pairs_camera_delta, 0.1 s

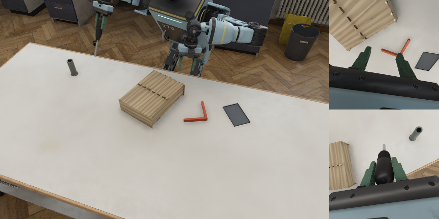R -366 -472 1440, -26 89 38, -81 -42 40, 36. L 113 -220 1336, -12 80 59, 98 1 19, 60. Base. Camera 1107, -2 -66 -75

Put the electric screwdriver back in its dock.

R: position x=+0 y=-1 z=+0 rotation rx=-0.1 ry=-0.1 rz=+0.1 grip=-36 | L: position x=+1 y=+0 z=+0 | base forward=+5 left=-21 turn_left=+0.0
